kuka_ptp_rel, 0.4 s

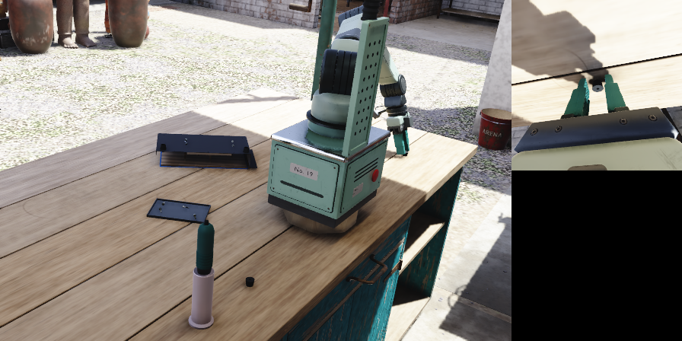R joints 65 74 -29 73 14 41 94, 8 -603 780, -34 0 -94, 0 -100 0, 29. Camera -594 1245 1478, 50 -77 -40, -82 -57 8

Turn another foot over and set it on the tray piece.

PTP_REL {A1 0.03, A2 0.26, A3 0.03, A4 -0.20, A5 0.06, A6 -0.05, A7 0.05}
